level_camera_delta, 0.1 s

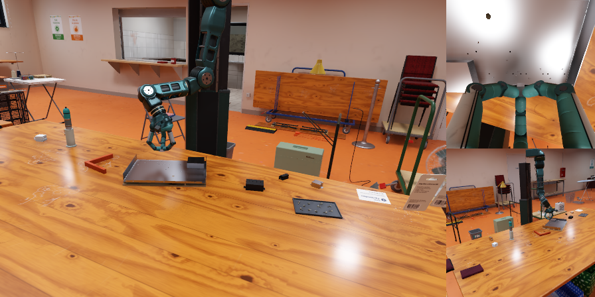R -241 418 1114, 0 100 0, -89 0 45, 6, tips 0 -12 137, 11 6 137, -8 5 136. Base. Camera 494, 2 34 94, 100 -5 0

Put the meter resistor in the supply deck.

R502504500500500500494t500506496i494493494m503498498 B500500500
